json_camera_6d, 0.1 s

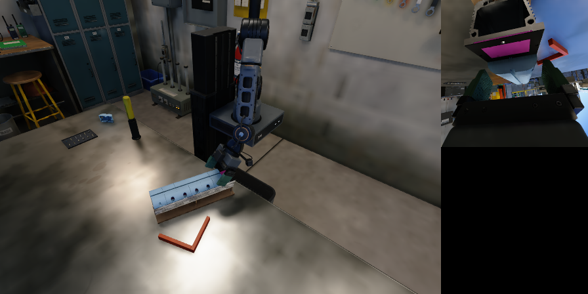R -17 100 851, -53 79 30, 44 56 -70, 94. Base. Camera 1476, 2 -79 -62
{"arm": {"position": [-0.017, 0.100, 0.851], "rotation": [0.722, 0.243, 0.647, 0.441, 0.558, -0.703], "gripper": 0.094}, "base": [0.000, 0.000, 0.000]}

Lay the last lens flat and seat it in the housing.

{"arm": {"position": [-0.015, 0.082, 0.843], "rotation": [0.743, 0.253, 0.619, 0.402, 0.571, -0.716], "gripper": 0.094}, "base": [0.000, 0.000, 0.000]}
